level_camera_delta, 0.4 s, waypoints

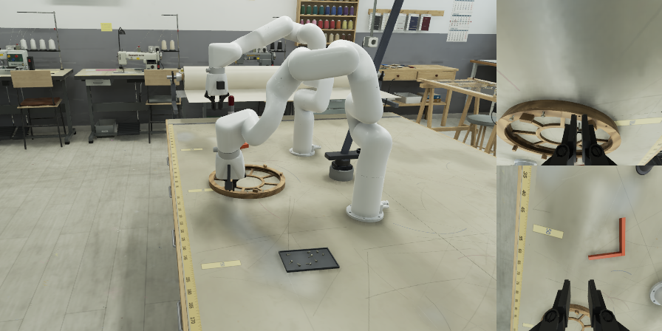R -141 414 1906, 0 100 0, 89 0 45, 24. L -49 582 1343, 5 93 36, -100 4 3, 6. Camera 645, 1 35 93, 100 -2 0

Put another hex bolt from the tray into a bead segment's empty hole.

L500506502501500500494
